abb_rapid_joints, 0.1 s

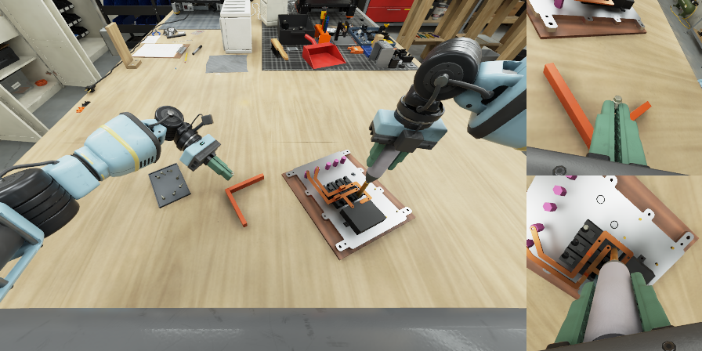R joints 117 53 -83 105 -89 96 64, 504 -276 176, 0 0 -100, -22 -98 0, 36. L joints 95 28 -75 59 -50 86 -75, 541 98 83, -43 -75 -51, -90 30 32, 3. Torso joints 385. Base. Head 0 52. Camera 197 0 520, 61 0 -79, 0 -100 0
T_ROB_R: MoveAbsJ [117.2,52.6,-83.2,104.7,-89.0,95.8,64.5], vmax, fine, tool0;
T_ROB_R: g_MoveTo 35.8;
T_ROB_L: MoveAbsJ [95.1,27.5,-74.9,58.9,-50.2,86.0,-74.9], vmax, fine, tool0;
T_ROB_L: g_MoveTo 2.7;
Set_torso [384.7];
Set_base [0.0,0.0,0.0];
Set_head [0.0,52.1];

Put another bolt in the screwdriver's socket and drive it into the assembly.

T_ROB_R: MoveAbsJ [116.7,52.8,-83.4,104.8,-89.3,95.2,64.5], vmax, fine, tool0;
T_ROB_R: g_MoveTo 19.6;
T_ROB_L: MoveAbsJ [90.4,20.6,-69.3,52.4,-45.6,87.9,-89.5], vmax, fine, tool0;
T_ROB_L: g_MoveTo 0.0;
Set_base [0.1,-0.2,0.0];
